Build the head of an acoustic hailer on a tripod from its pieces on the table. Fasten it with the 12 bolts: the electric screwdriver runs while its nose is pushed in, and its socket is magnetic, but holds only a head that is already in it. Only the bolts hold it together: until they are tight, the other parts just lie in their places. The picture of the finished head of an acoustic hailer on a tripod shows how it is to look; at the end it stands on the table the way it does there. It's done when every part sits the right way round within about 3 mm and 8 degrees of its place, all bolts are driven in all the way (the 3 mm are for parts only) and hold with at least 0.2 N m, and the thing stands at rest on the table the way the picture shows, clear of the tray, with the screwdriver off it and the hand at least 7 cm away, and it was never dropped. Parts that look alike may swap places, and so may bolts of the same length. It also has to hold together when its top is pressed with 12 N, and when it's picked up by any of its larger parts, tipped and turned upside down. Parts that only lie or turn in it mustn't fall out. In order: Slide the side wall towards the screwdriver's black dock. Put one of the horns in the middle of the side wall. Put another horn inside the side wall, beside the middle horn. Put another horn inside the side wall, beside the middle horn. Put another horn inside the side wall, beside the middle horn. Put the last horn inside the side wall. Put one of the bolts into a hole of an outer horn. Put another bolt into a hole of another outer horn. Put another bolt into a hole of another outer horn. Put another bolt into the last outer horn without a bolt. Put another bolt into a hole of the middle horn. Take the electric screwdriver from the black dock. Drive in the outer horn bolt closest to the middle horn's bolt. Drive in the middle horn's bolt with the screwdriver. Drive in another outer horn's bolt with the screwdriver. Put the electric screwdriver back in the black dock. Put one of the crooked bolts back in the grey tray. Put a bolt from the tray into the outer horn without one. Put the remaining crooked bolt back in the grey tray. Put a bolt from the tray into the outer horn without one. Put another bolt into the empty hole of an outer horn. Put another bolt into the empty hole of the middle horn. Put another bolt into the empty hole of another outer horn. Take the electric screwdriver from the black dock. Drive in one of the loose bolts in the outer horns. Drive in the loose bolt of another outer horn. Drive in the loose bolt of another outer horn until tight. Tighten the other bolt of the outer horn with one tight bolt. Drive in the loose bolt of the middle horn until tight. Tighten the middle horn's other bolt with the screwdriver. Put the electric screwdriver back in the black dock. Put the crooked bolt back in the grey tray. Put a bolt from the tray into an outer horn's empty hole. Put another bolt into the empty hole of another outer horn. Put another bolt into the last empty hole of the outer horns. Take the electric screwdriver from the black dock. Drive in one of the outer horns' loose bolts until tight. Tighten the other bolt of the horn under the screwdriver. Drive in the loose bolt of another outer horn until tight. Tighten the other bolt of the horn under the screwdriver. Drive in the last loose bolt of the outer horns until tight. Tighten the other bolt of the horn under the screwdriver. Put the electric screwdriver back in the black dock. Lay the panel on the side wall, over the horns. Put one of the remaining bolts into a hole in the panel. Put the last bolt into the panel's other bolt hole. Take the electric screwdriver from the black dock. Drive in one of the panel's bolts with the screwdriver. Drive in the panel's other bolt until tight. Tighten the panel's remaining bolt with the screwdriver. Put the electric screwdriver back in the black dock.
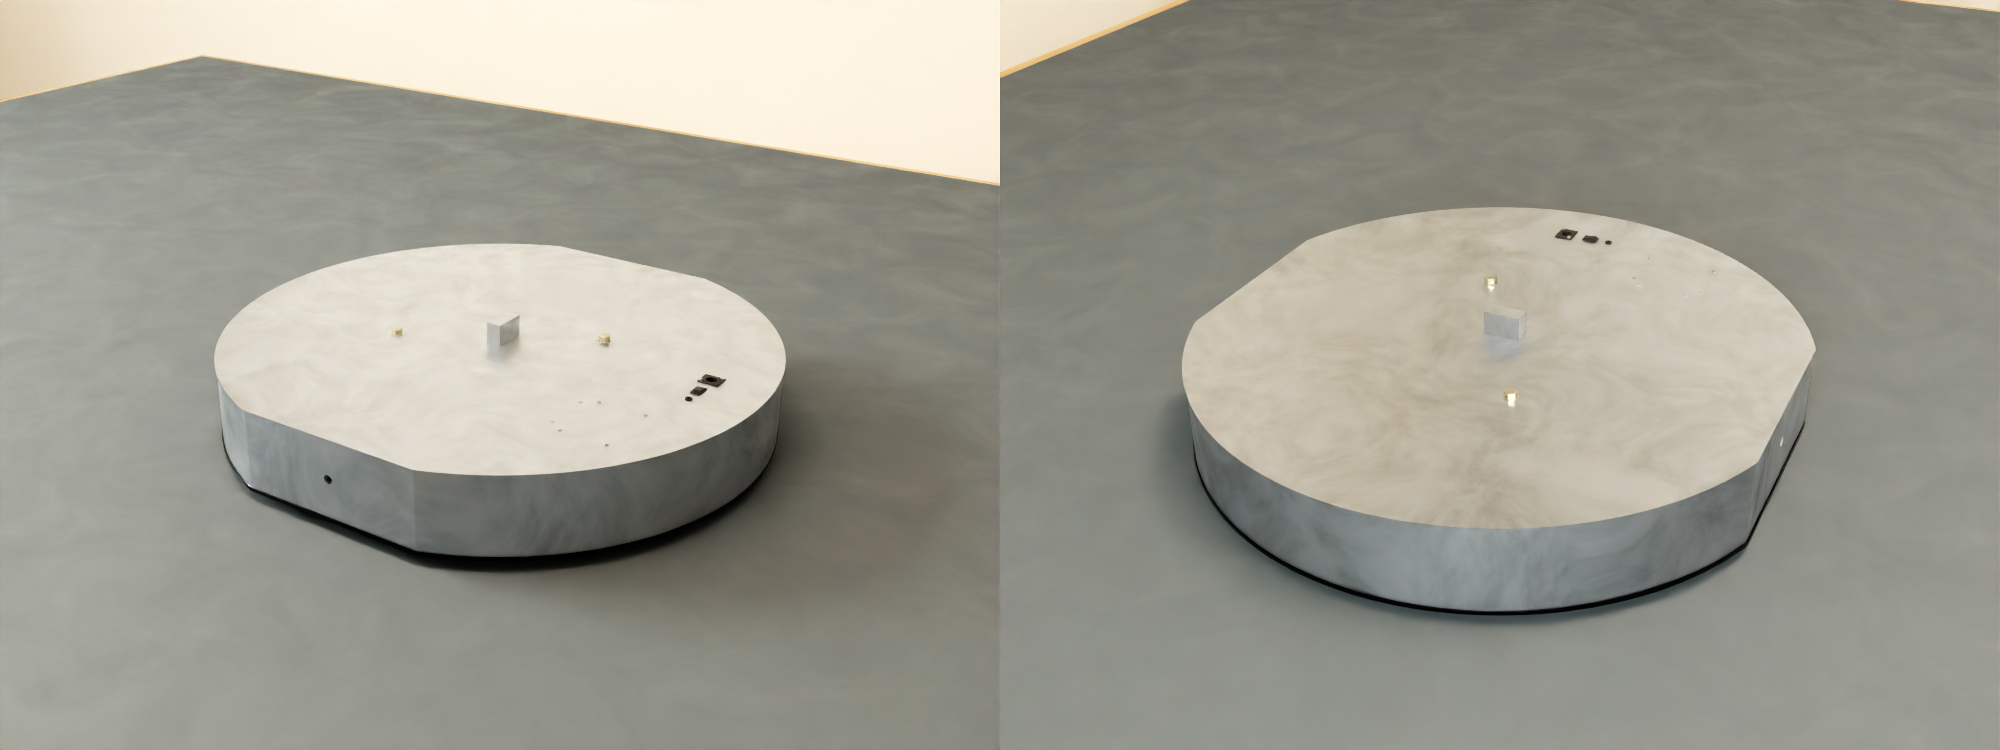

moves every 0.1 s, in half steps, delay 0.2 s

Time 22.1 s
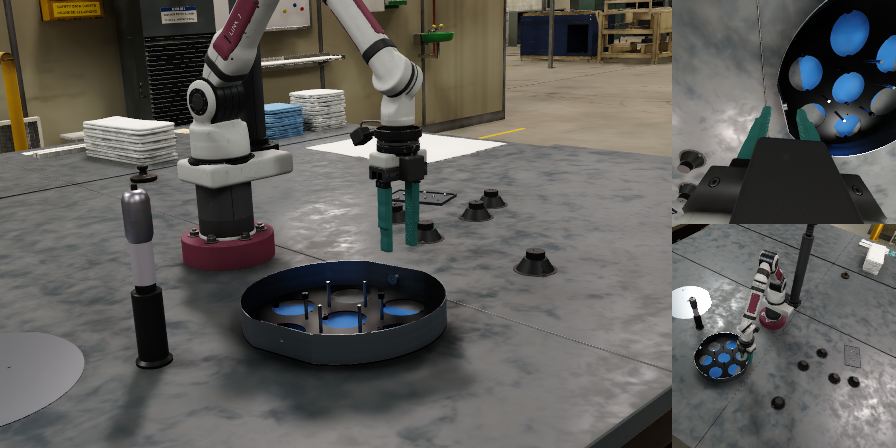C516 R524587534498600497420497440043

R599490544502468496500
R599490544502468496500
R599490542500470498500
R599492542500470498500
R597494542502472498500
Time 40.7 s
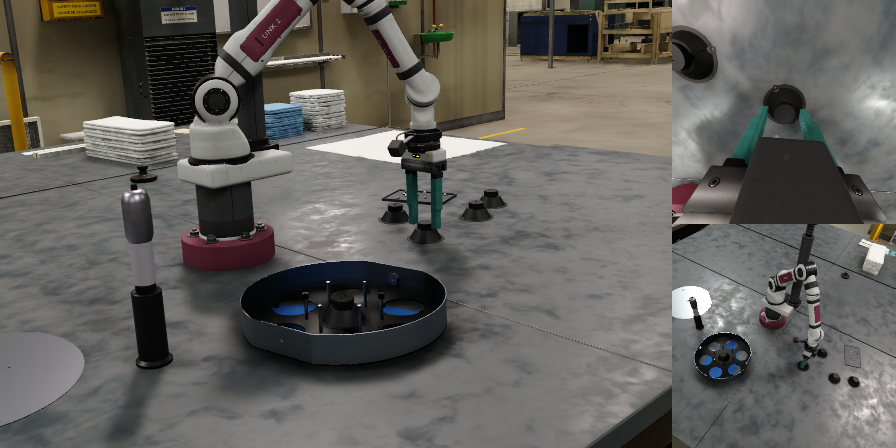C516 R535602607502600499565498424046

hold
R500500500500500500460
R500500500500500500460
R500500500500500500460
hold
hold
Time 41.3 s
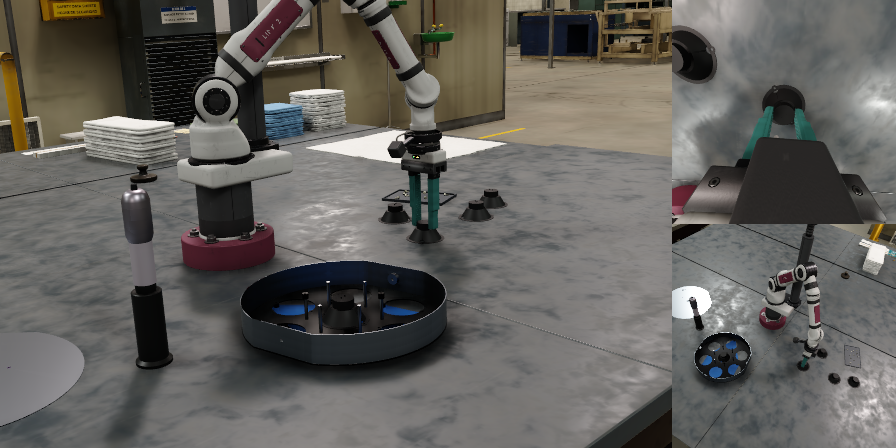C516 R535602607502600499565498424029

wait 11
R500492500500502502500
R500474498500504502500
R497454484500512500500
R489444457500528500500
R486446429500542500500
R480460407498552502500
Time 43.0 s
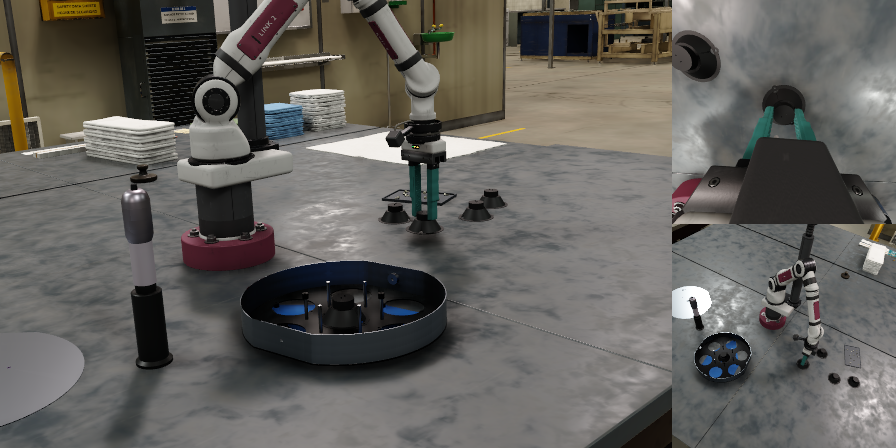C516 R534594603502600499557498418029

R480474397498558502500
R480482393498562502500
R482486391498564500500
R481490389496566500500
R479492389496568502500
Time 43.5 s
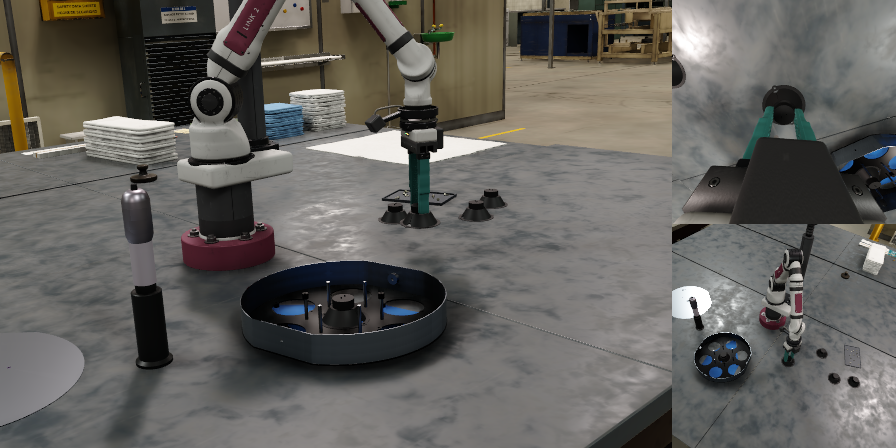C516 R530587578502600499509499400029

R479490389496568502500
R479488387496568502500
R475488389498568502500
R475488389498568500500
R477490389496566500500
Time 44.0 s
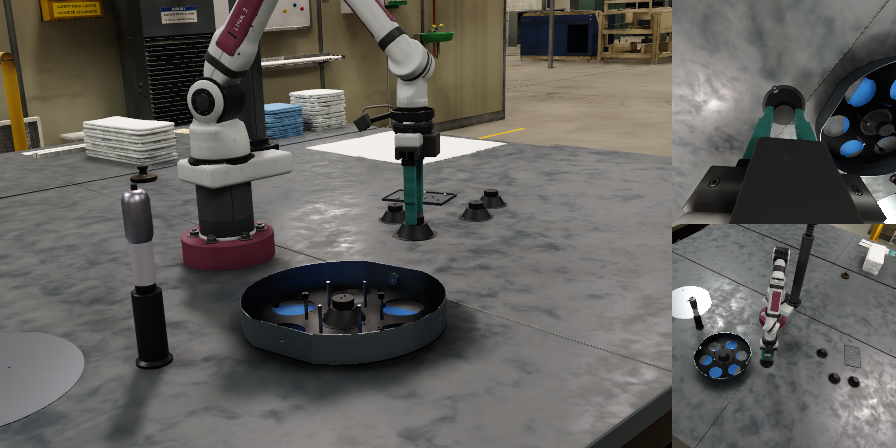C516 R525584551500600499452499412029

R477496387496564502500
R477502389496560502500
R480514397498554500500
R485536417496546500500
R489554443496534500500
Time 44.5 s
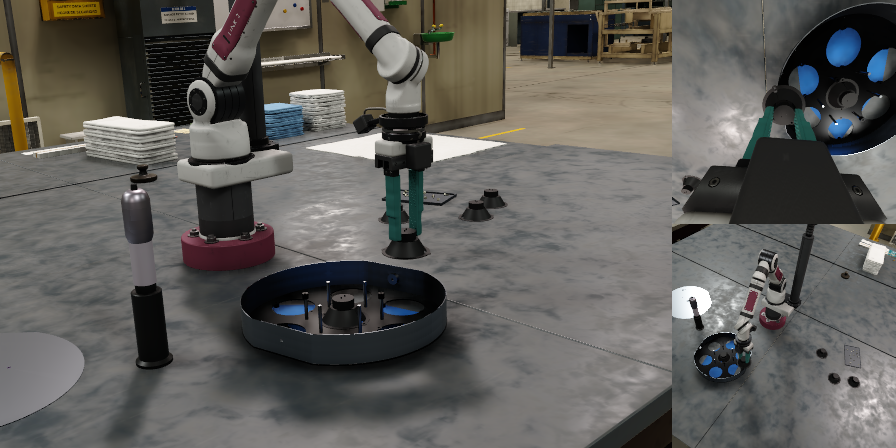C516 R520583524498600499413498450029

R492560470496518500500
R495556490
R498546500
R500530502
R500514502
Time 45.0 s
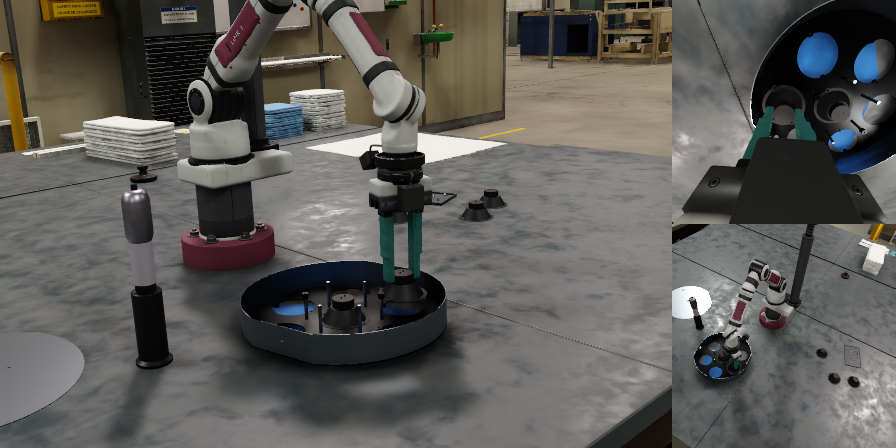C516 R518597516498600498407497464029

R500504500
hold
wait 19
R500502500
R500504500
R500506500
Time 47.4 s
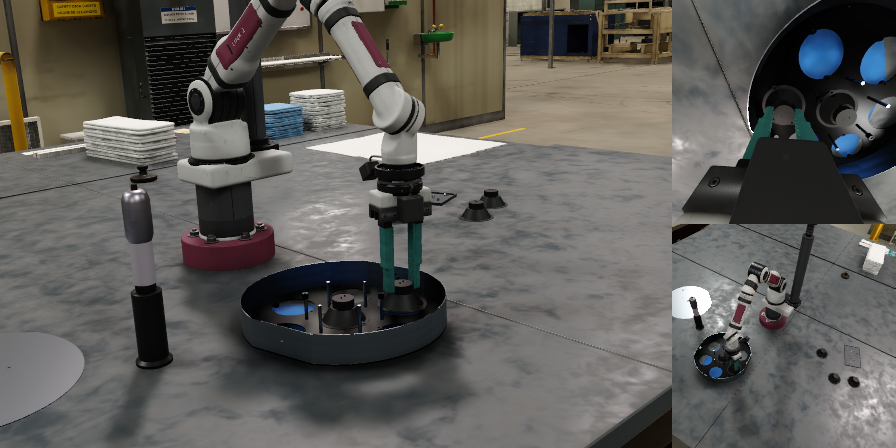C516 R518599516498600497407497464029

hold
hold
R500500500
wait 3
R500502500
hold
R500502500
R500504500
hold
R500502500
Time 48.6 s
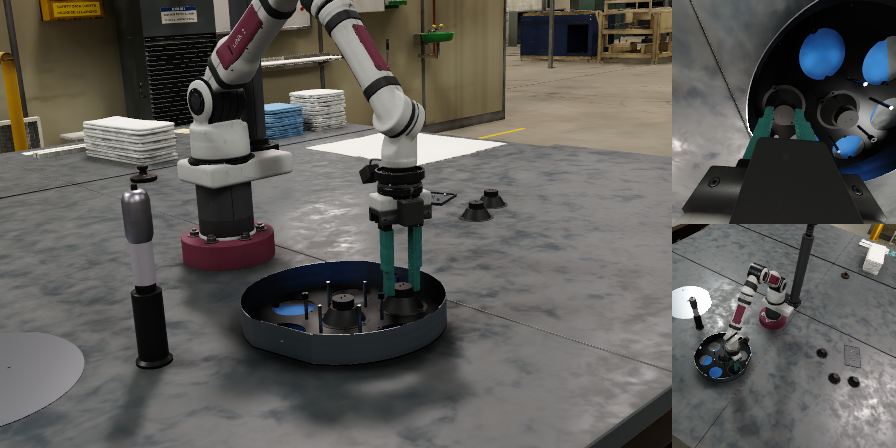C516 R518600516498600498407497464029

hold
hold
hold
hold
hold
hold
R500502500500500500514
R500502500500500500512
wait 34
R500496500
R500476502500498500500
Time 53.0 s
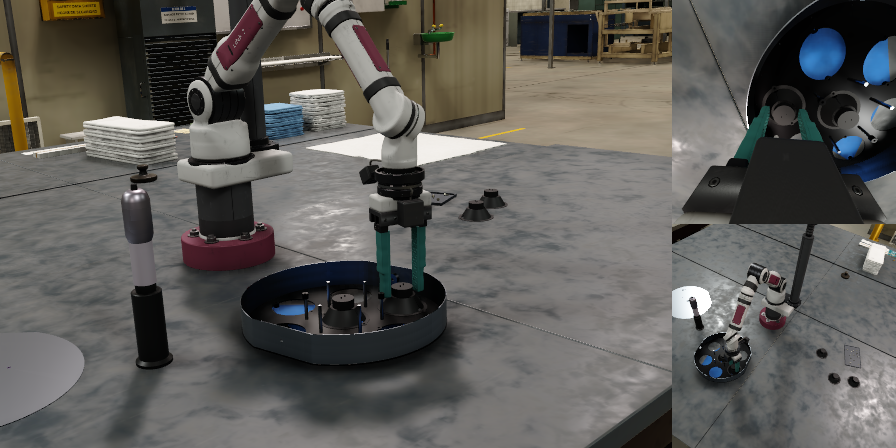C516 R518600516498600498407497464041

R503456510500494500500
R508446538500484500500
R514448567500476500500
R519462591500470500500
R524478605502466502500
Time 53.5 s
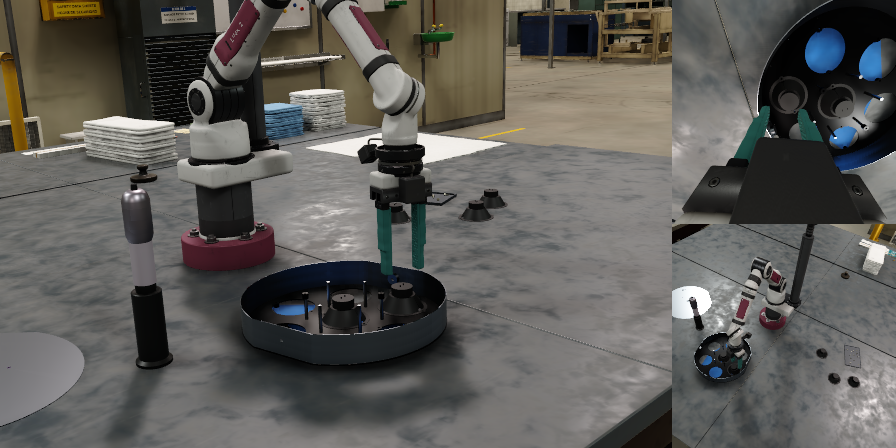C516 R520590524499600497411497455041

R525490613502462502500
R523494615502462500504
R519496615502460500500
R515496617504460500503
R515496617504458502500
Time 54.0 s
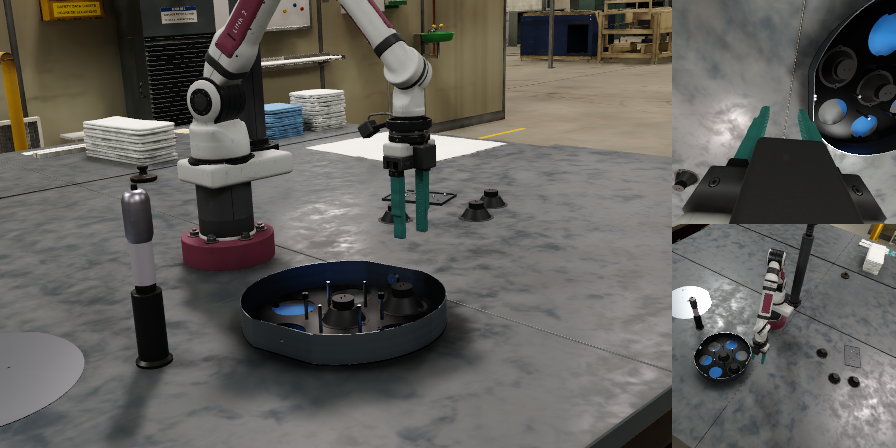C516 R525586551499600495430496429041

R515494615504458502505
R513494613504458500500
R511494614504458500500
R507494616504456500500
R503494616504456500503
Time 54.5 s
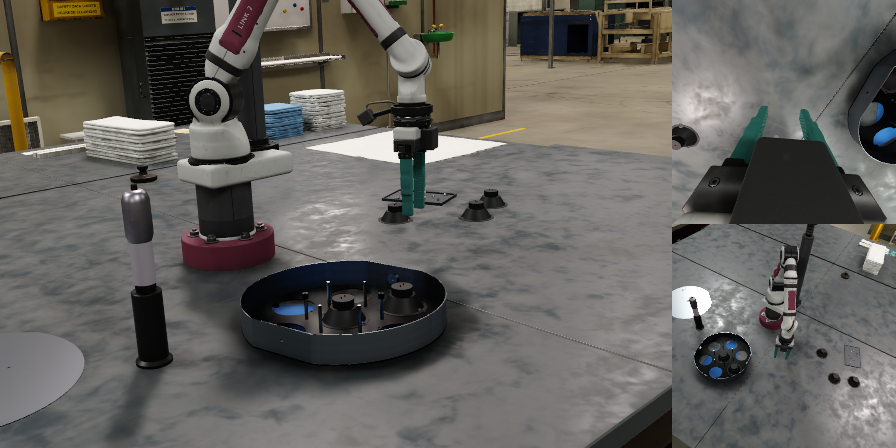C516 R528585580500600496460496408046

R499494618504458500500
R495496619504458502500
R493498617504458502500
R491498613504460500500
R491500611504462500500
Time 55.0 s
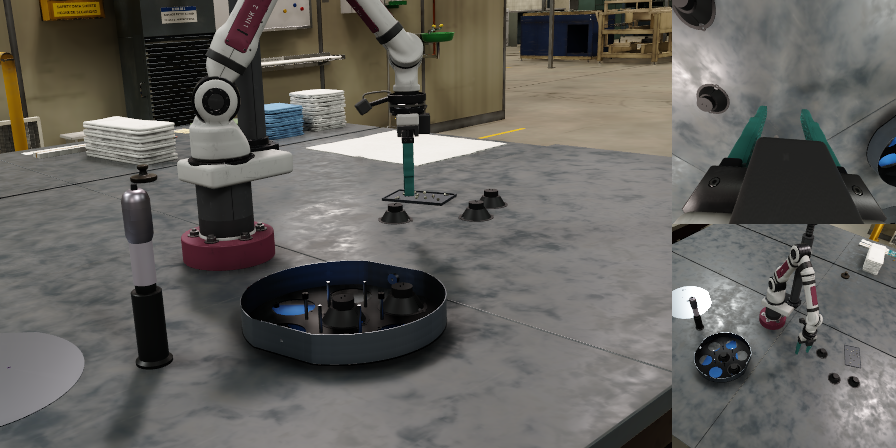C516 R528584609501600496497496400049

R491504611504462500500
R490510609504464502500
R490514599502470502500
R491522583502476500500
R492530561504480500500
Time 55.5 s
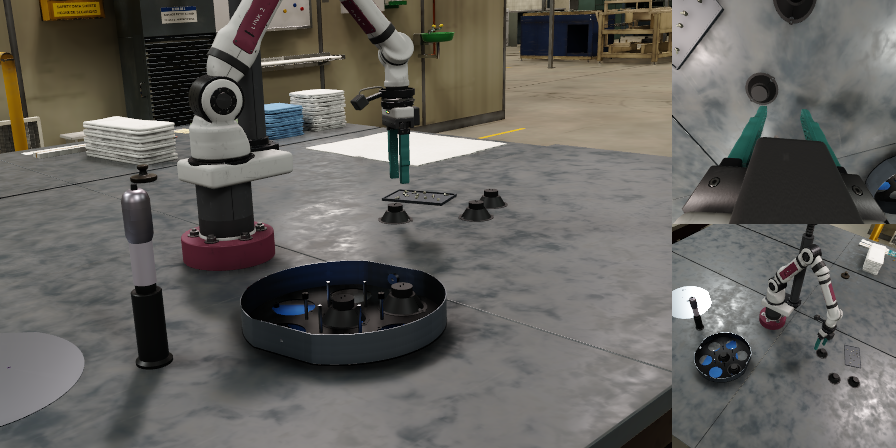C516 R525585636501600497528496404049

R494530536504486500500
R497526518502492500500
R500516506502496500500
R500506502
hold
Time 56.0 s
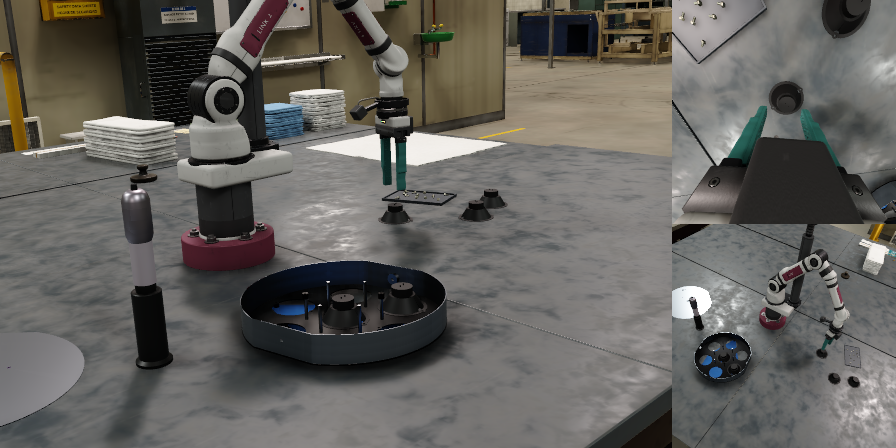C516 R524591645502600498538497408049

hold
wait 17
R500504498500500500503
R500516496
R500528492500500500497
R500536492
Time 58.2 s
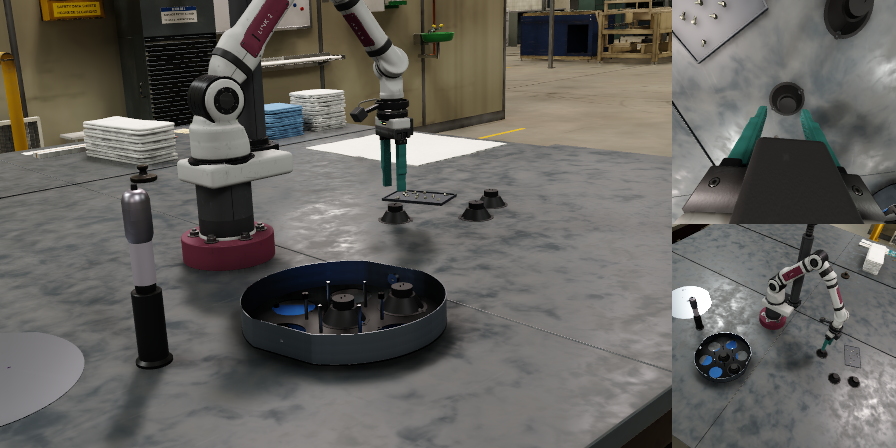C516 R524592644502600498539498408052

R500538492500500500493
R500532496
R500524498
hold
R500504500
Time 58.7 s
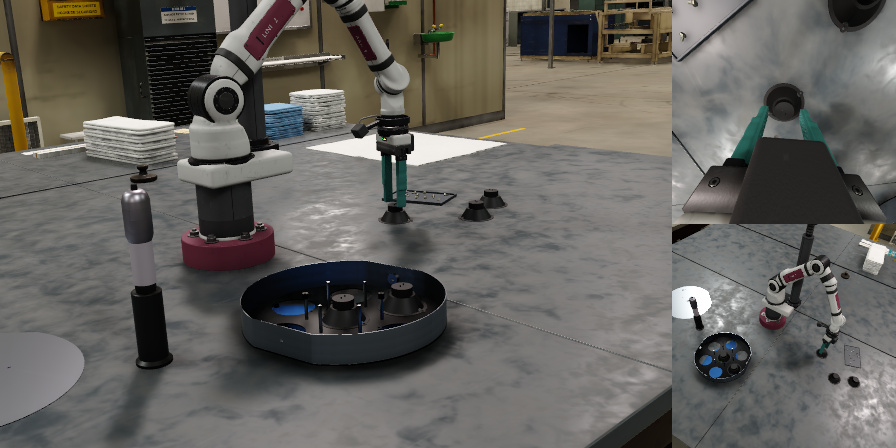C516 R524600643501600498539498408045

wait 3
R500500500500500500460
R500500500500500500460
R500500500500500500460
R500500500500500500467
hold
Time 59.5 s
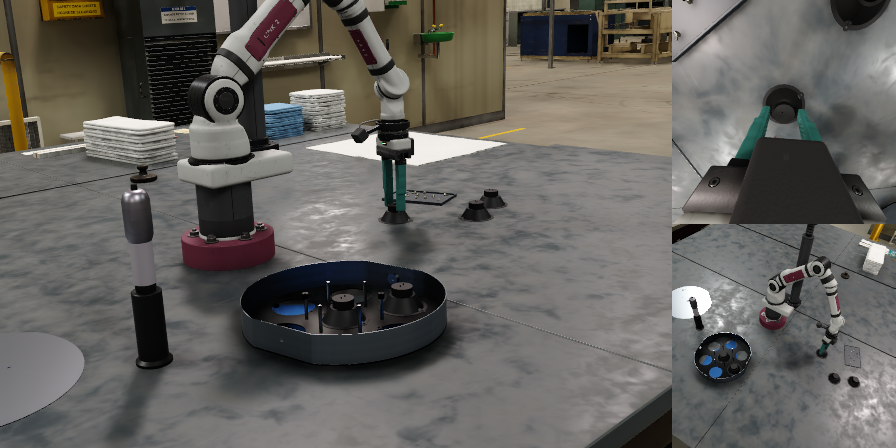C516 R524601643502600498539498408030

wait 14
R500490498
R502472498
R503454482
R507446451500502500500
R511450419500504500500
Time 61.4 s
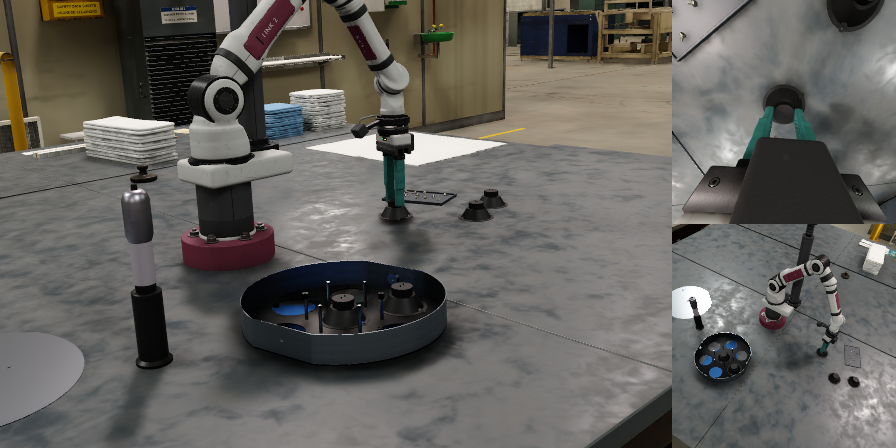C516 R524596642502600499539498408029

R514466399498504500500
R515480389498504500500
R515488387496504500500
R513492385496504500500
R511494387496506500500
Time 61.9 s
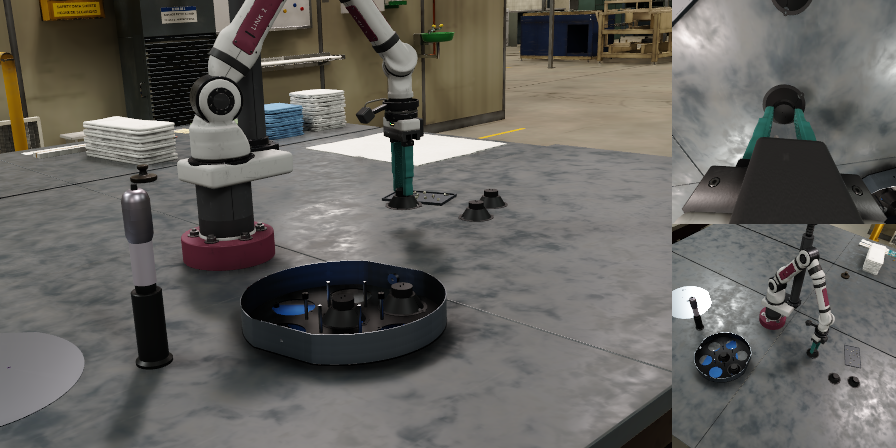C516 R527588617502600500536499407029

R507496387
R501494386496504500500
R495492384496506500500
R489492384
R481492385496504500500
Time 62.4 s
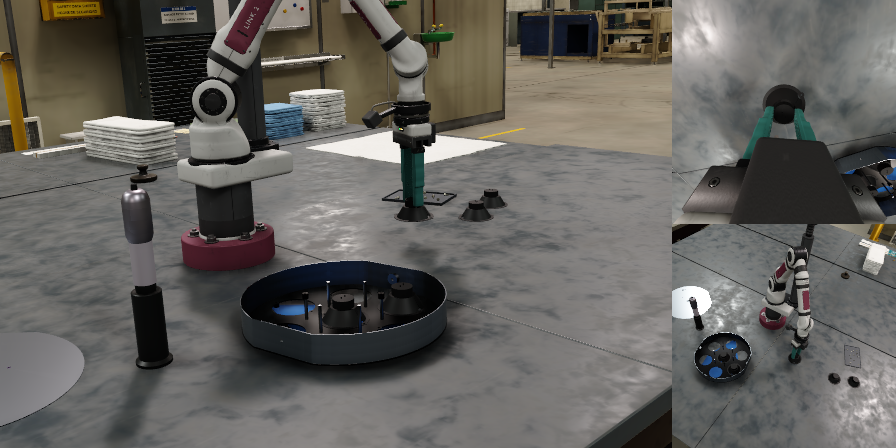C516 R528586588502600499532499405029

R469490384496506500500
R459490386
R451492391498504502500
R444494397498504502500
R434494404496506502500
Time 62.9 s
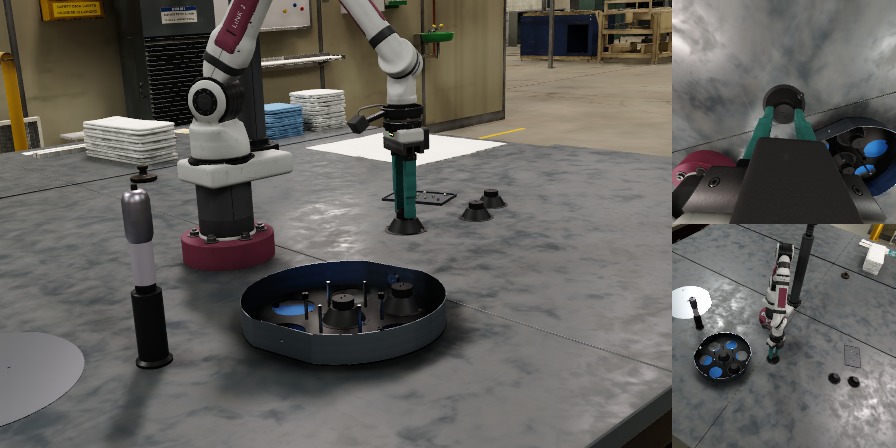C516 R520584560502600500528499404029

R425492412496506502500
R417488419
R411490423498504502500
R410494427496504502500
R408500429496506504500
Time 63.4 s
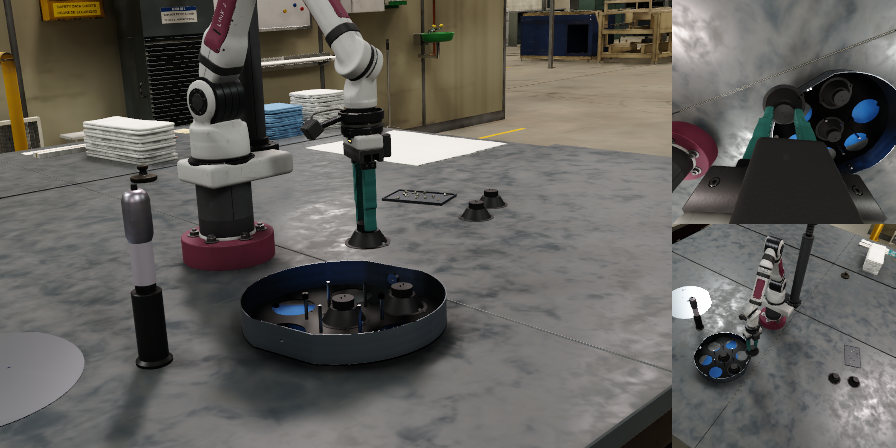C516 R501582538503600499524499403029

R408504431
R416518439498504504500
R431542450
R452560465498502502500
R475564481
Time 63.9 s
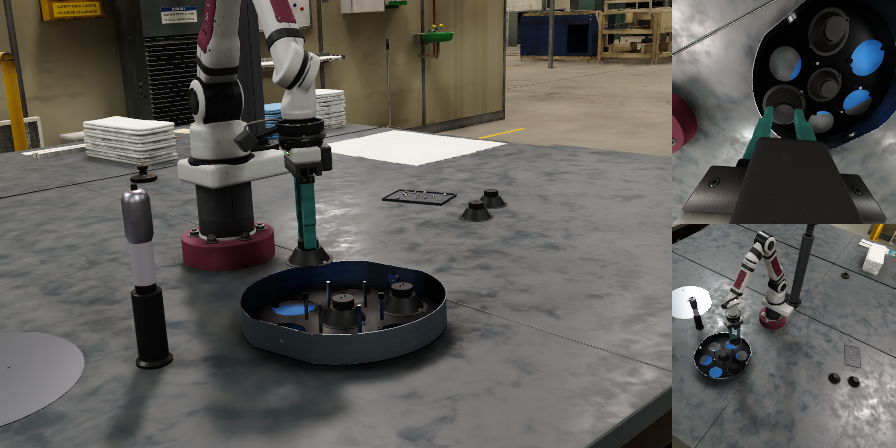C516 R480585523502600499521499402029

R492556494
R498544498
R500528500
R500512500
hold
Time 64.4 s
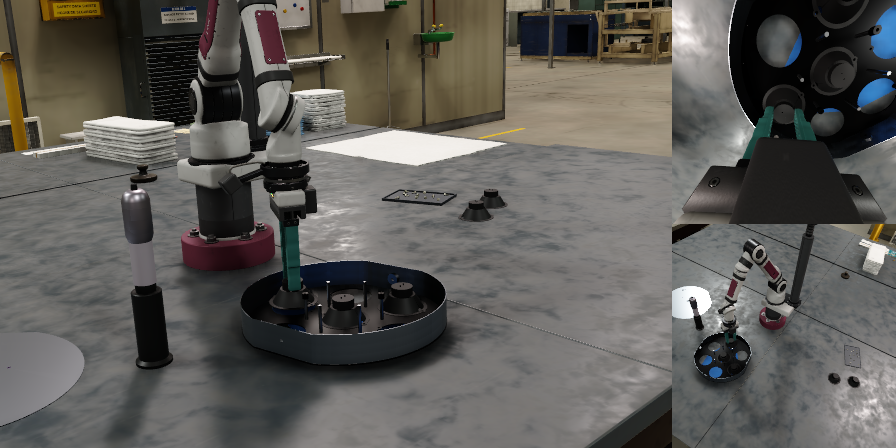C516 R476598520501600498520498402029

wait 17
R500502500
R500504500
R498504500
hold
hold
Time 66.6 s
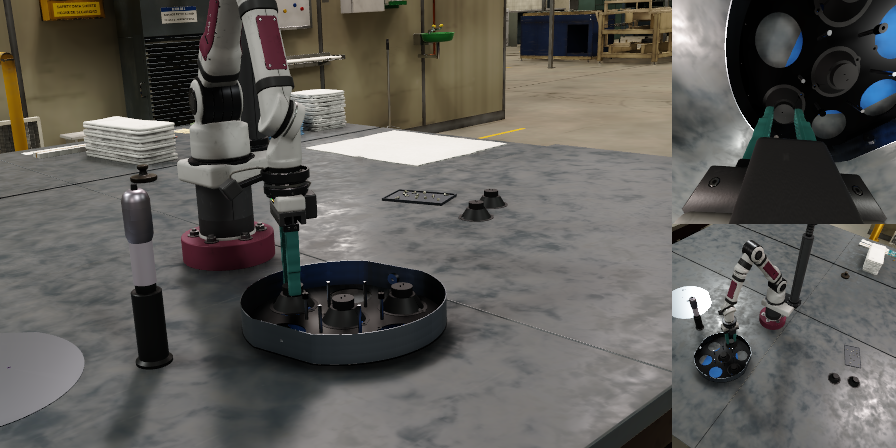C516 R476599520501600498520498402029

R500500500
hold
hold
hold
R500502500
hold
hold
hold
hold
hold
R500502500
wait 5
R500502500500500500515
R500502500500500500512
hold
hold
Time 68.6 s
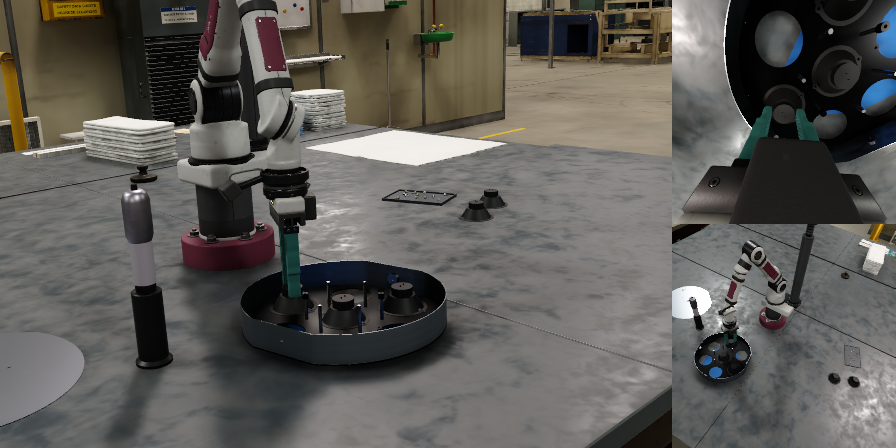C516 R476600520501600498520498402044

hold
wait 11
R502496500
R504476502
R512456507500498500500
R535448524500494500500
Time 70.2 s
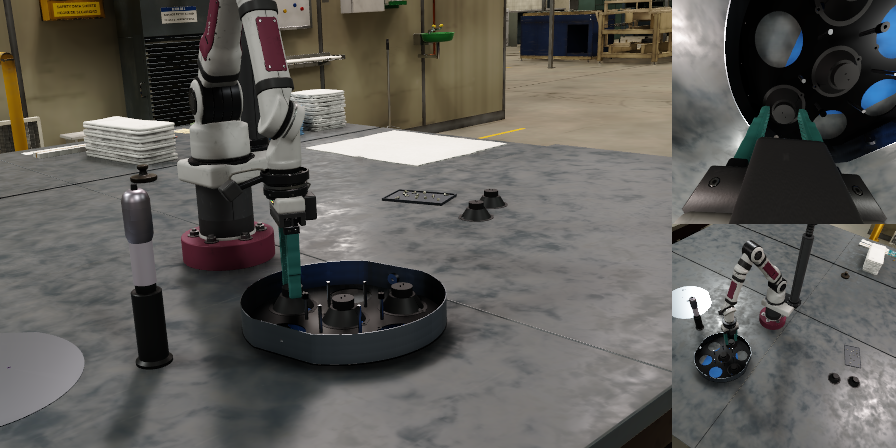C516 R476598520501600498520498402041

R561452542500490500500
R579466555502488500500
R588478563502486500500
R590488565502486500500
R590494567502486498500
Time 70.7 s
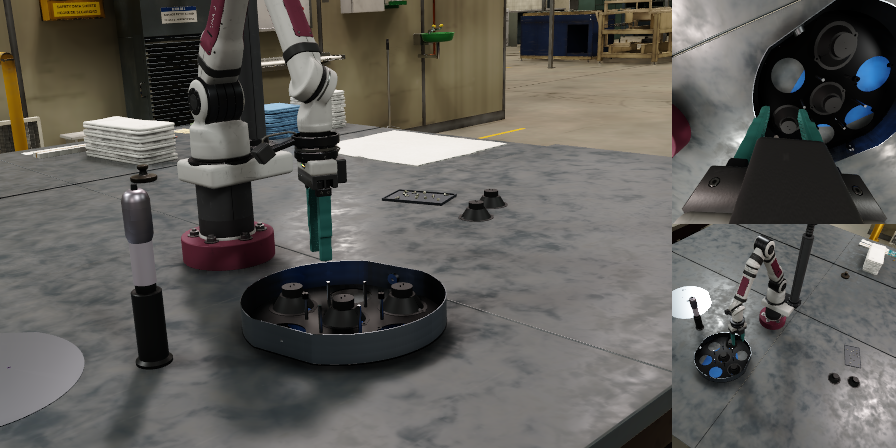C516 R492587531500600497529497404041

R588494573502486498500
R583494581504486498505
R575494586504484498500
R569496588504484498500
R568496592502484498500
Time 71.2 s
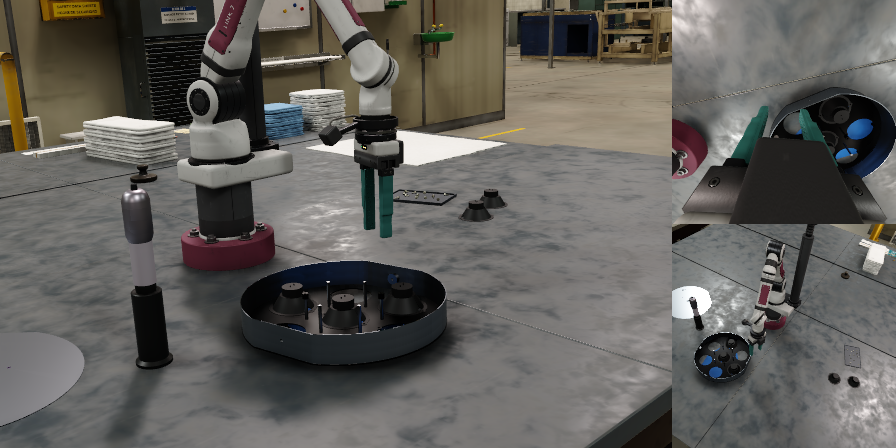C516 R513585549500600497540497409046

R568496596502484498500
R564498596504484498500
R560498599504484498500
R560498601504484498504
R560498603504484498500
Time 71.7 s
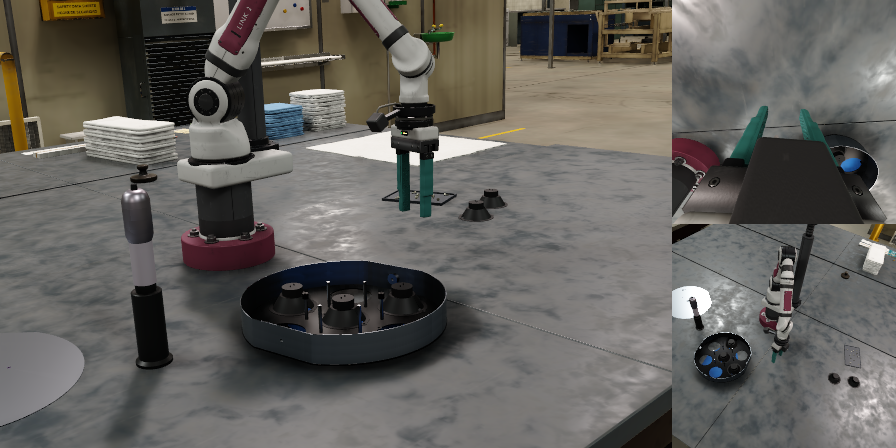C516 R530584573501600497553497415046

R558498605504484498500
R558498605502484498500
R556498605502486498500
R554498605504486498500
R552498605504484500500
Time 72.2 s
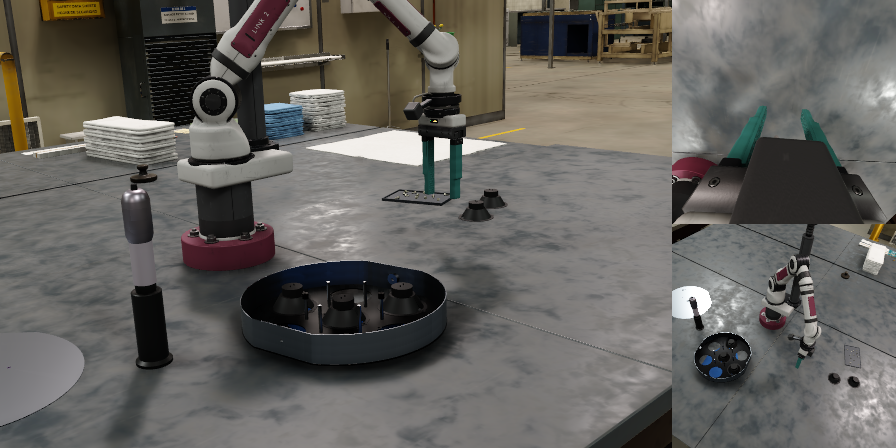C516 R545584599501600497564497423050

R552496605504484500500
R550496605502486498500
R548498601502486498500
R550506599502486498500
R547516591504488498500
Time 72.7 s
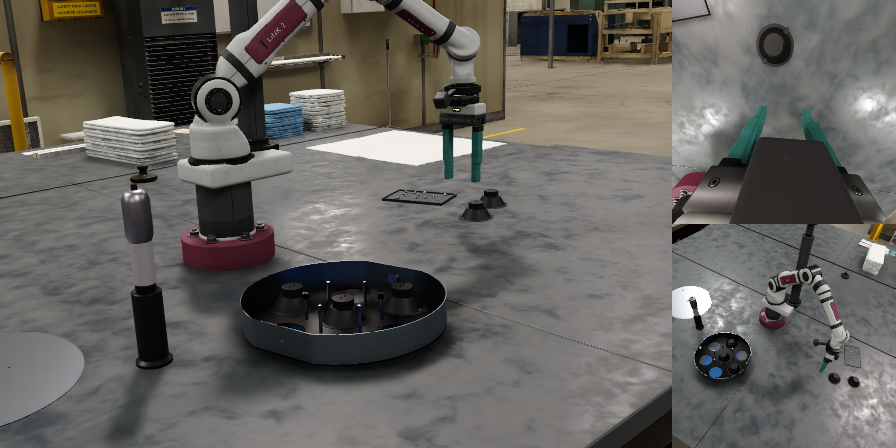C516 R558583625501600498573497432050

R537526576504492498500
R527534556502492498500
R516536533502494498500
R509532515
R504520504
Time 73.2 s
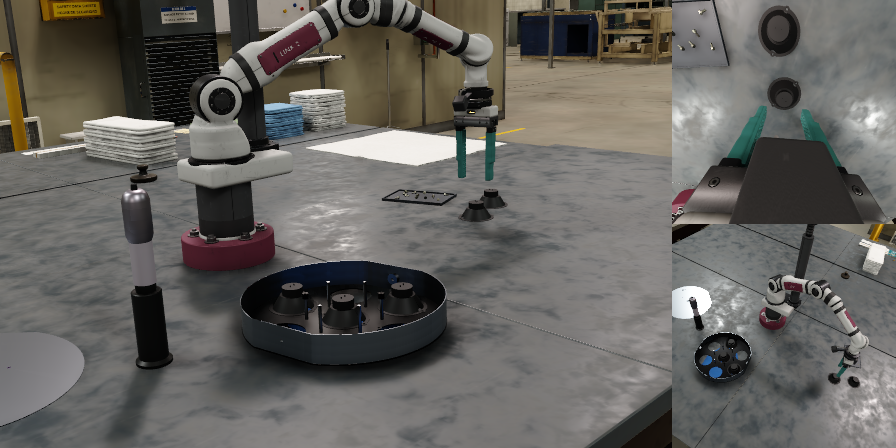C516 R566589641502600498578498438050

hold
hold
hold
hold
hold
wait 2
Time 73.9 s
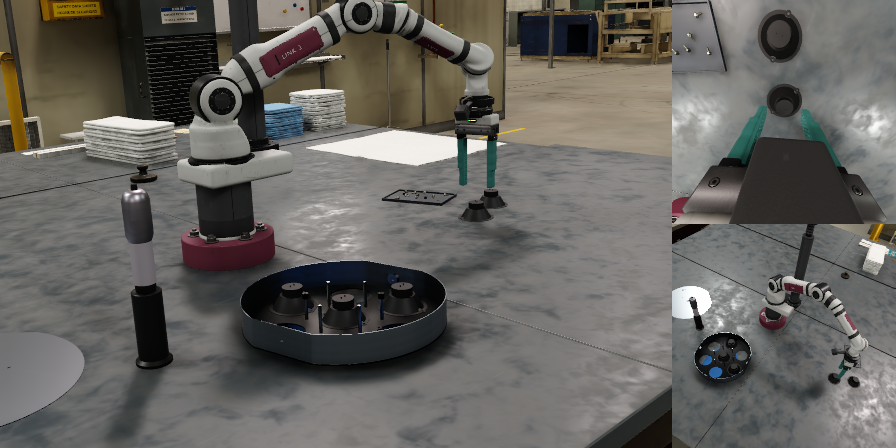C516 R566591642502600499578498438050

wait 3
R500506498500500500503
R498520496
R498532494500500500496
R498540494
R498536496500500500494
R498530498
R498520498
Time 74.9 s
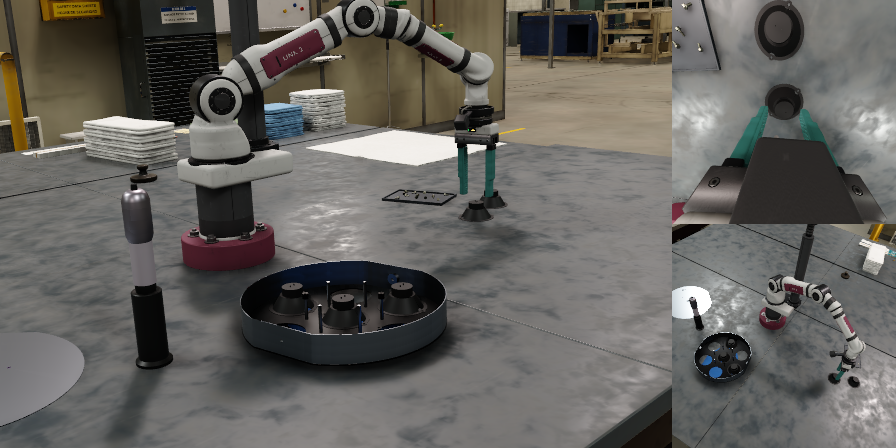C516 R566598641502600499578498438045

hold
R500502500
hold
hold
R500500500500500500460
R500500500500500500460
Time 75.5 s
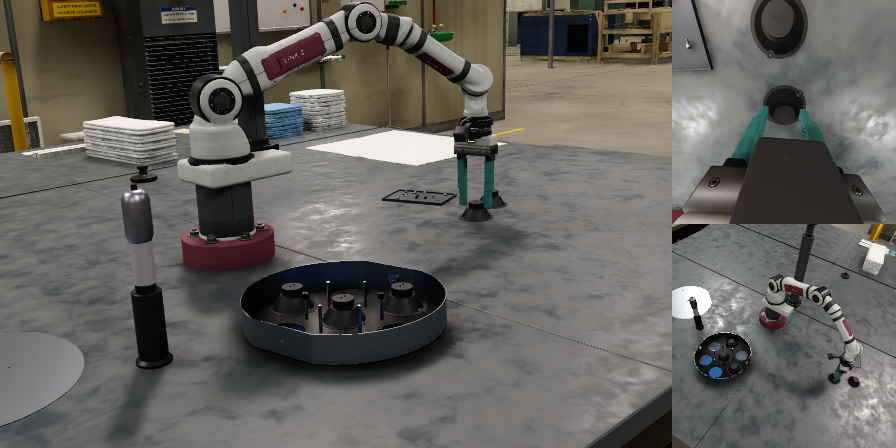C516 R566602640502600499578498438045

R500500500500500500460
R500500500500500500490
R500500500500500500490
R500500500500500500490
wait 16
R500490500
R500472498
R495456482500504500500
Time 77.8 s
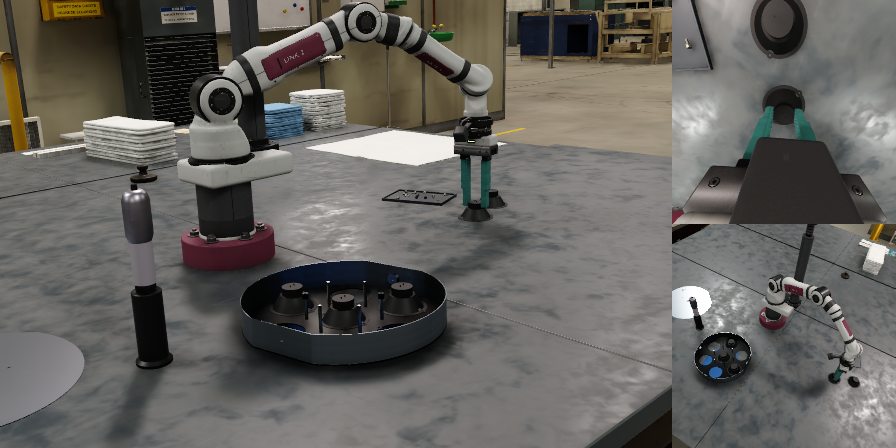C516 R566602640502600499578498438030

R487450455500508500500
R478454429500512502500
R469466410500514502500
R464476400498514502500
R462484398498514502500
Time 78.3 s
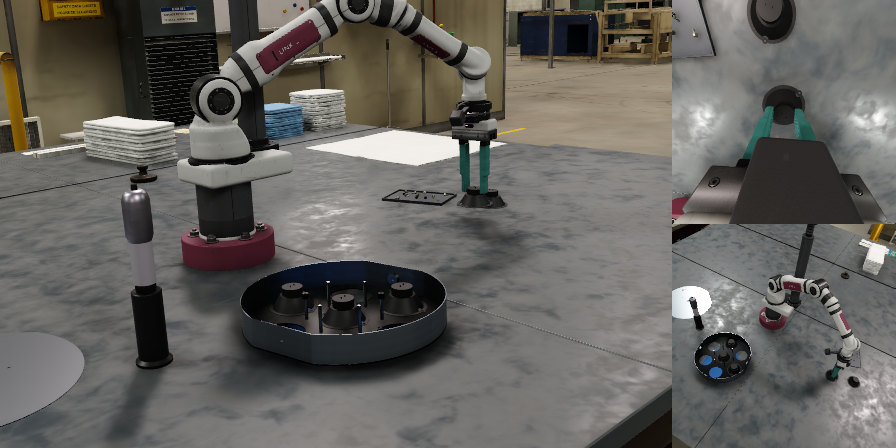C516 R563591630503600500574498433030

R460488398498516502500
R464492398498516502500
R466494398496516502500
R464494396496518502500
R462494396498518502500
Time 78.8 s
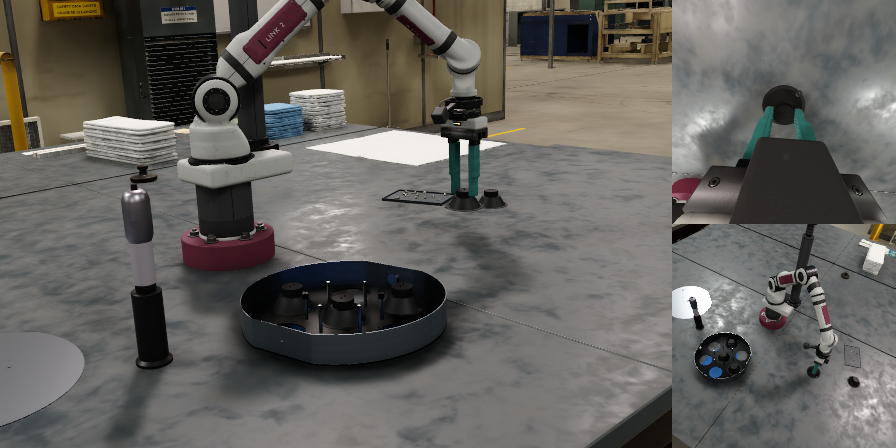C516 R553587605503600500565498424030

R464494396498518502500
R464492394498518502500
R464490394498518502500
R464492394498518500500
R464494394496520500500
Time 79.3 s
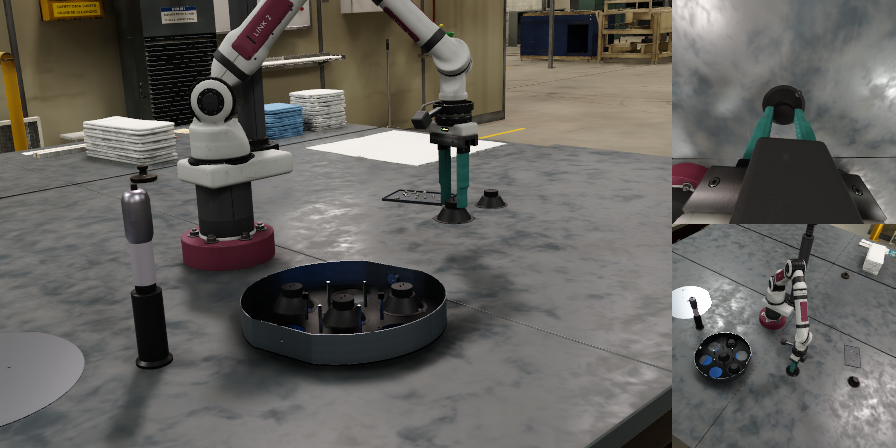C516 R544585579502600500552499415030

R464494394496520502500
R464494394498518502500
R464496396498518502500
R464494396498518500500
R464494396498518500500
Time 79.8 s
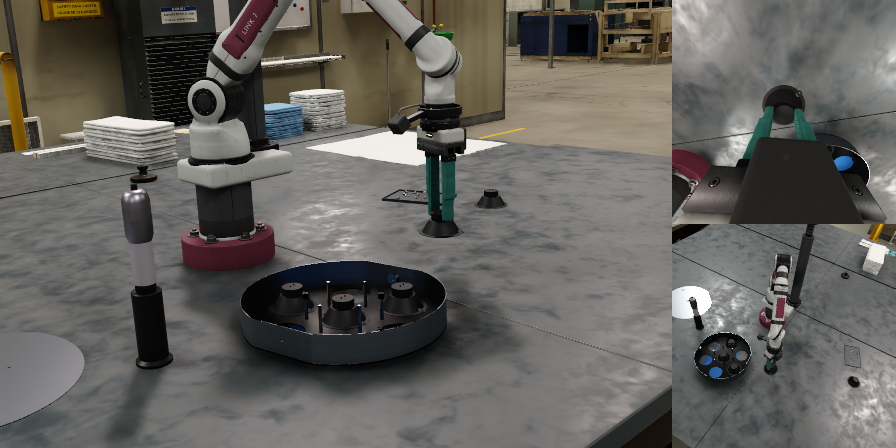C516 R535584552502600499538499407030

R464492396498518502500
R466492396496518502500
R468494396496516502500
R468496396498516500500
R466498394498516500500
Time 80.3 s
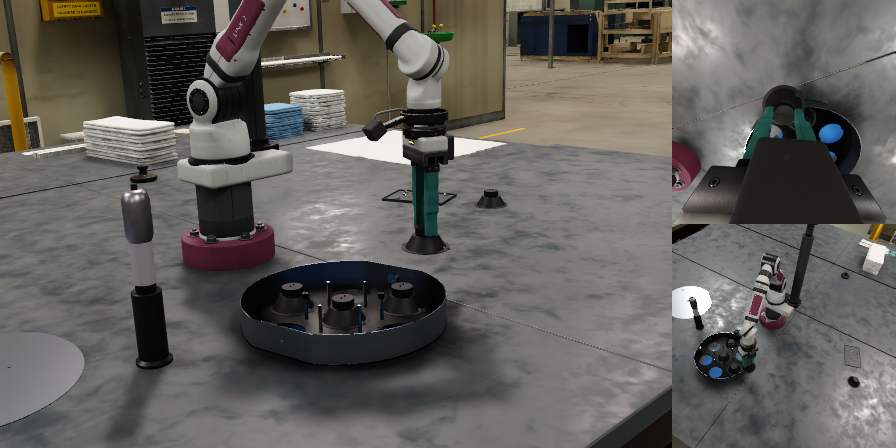C516 R526582526501600499523499403030

R466500392498516500500
R466508396498516500500
R466524408496514500500
R474548427496510500500
R483562453498508500500
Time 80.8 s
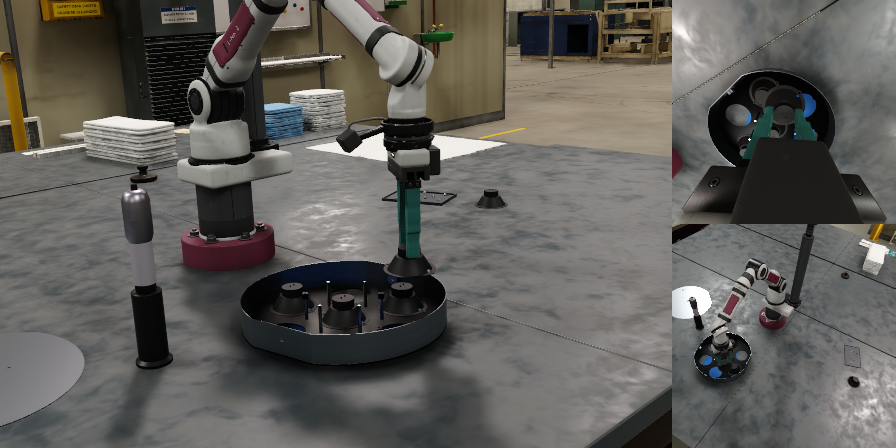C516 R517582500501600499509499400030

R493564478
R500554492
R502540498498500500500
R502526500
hold
